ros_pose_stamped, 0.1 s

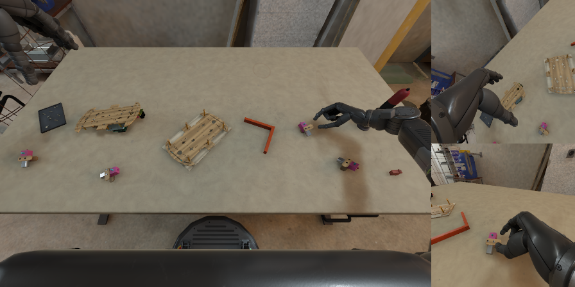R 518 -414 58, -3 67 -74, 95 25 19, 11, tips 16 29 124, 17 66 126, 6 44 70, -10 40 62, -21 39 56. L 412 327 387, 0 0 -100, -98 17 0, 96, tips 15 12 123, 21 -106 124, 4 -106 125, -13 -107 122, -28 -104 102. Base. Head 0 55. Camera 92 -1 585, 53 0 -85, 0 -100 0
right_pose: {position: {x: 0.5184, y: -0.4136, z: 0.0578}, orientation: {x: -0.543, y: -0.758, z: -0.283, w: 0.224}}
right_gripper: {position: 0.0112}
right_thumb: {thumb_x: 0.0160, thumb_y: 0.0286, thumb_z: 0.1241}
right_index: {index_x: 0.0166, index_y: 0.0659, index_z: 0.1258}
right_middle: {middle_x: 0.0061, middle_y: 0.0438, middle_z: 0.0703}
right_ring: {ring_x: -0.0095, ring_y: 0.0397, ring_z: 0.0620}
right_little: {little_x: -0.0210, little_y: 0.0390, little_z: 0.0563}
left_pose: {position: {x: 0.4119, y: 0.3270, z: 0.3868}, orientation: {x: -0.643, y: 0.766, z: 0.001, w: 0.002}}
left_gripper: {position: 0.0960}
left_thumb: {thumb_x: 0.0151, thumb_y: 0.0120, thumb_z: 0.1231}
left_index: {index_x: 0.0211, index_y: -0.1057, index_z: 0.1242}
left_middle: {middle_x: 0.0040, middle_y: -0.1062, middle_z: 0.1253}
left_ring: {ring_x: -0.0125, ring_y: -0.1069, ring_z: 0.1215}
left_little: {little_x: -0.0281, little_y: -0.1044, little_z: 0.1022}
base: {forward: 0.0000, left: 0.0000, turn_left: 0.000}
head: {pan: 0.001, tilt: 0.959}

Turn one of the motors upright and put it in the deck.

right_pose: {position: {x: 0.5180, y: -0.4137, z: 0.0538}, orientation: {x: -0.544, y: -0.759, z: -0.282, w: 0.223}}
right_gripper: {position: 0.0533}
right_thumb: {thumb_x: 0.0155, thumb_y: -0.0004, thumb_z: 0.1243}
right_index: {index_x: 0.0152, index_y: 0.0940, index_z: 0.1257}
right_middle: {middle_x: 0.0060, middle_y: 0.0429, middle_z: 0.0732}
right_ring: {ring_x: -0.0095, ring_y: 0.0397, ring_z: 0.0640}
right_little: {little_x: -0.0208, little_y: 0.0391, little_z: 0.0586}
left_pose: {position: {x: 0.4117, y: 0.3270, z: 0.3868}, orientation: {x: -0.643, y: 0.766, z: 0.000, w: 0.002}}
